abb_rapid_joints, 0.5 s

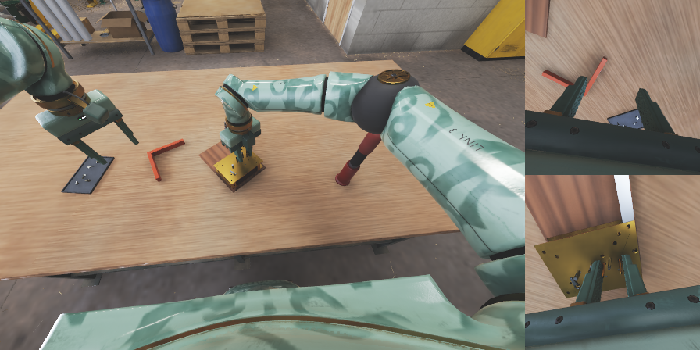R joints 97 2 -102 67 -117 93 1, 543 21 58, -1 -1 -100, 61 -80 0, 28. L joints 85 60 -63 107 132 -131 -42, 489 322 182, 0 0 -100, -71 70 0, 70. Torso joints 247. Base. Camera 175 -6 507, 54 -5 -84, -9 -100 0
T_ROB_R: MoveAbsJ [96.7,1.7,-101.9,67.2,-117.3,92.8,1.0], vmax, fine, tool0;
T_ROB_R: g_MoveTo 28.1;
T_ROB_L: MoveAbsJ [84.8,59.7,-63.4,107.1,132.4,-130.6,-42.5], vmax, fine, tool0;
T_ROB_L: g_MoveTo 70.3;
Set_torso [246.8];
Set_base [0.0,0.0,0.0];

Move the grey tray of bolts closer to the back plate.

T_ROB_R: MoveAbsJ [97.2,2.0,-101.8,67.7,-117.2,93.1,1.0], vmax, fine, tool0;
T_ROB_R: g_MoveTo 28.3;
Set_base [0.3,0.0,0.0];
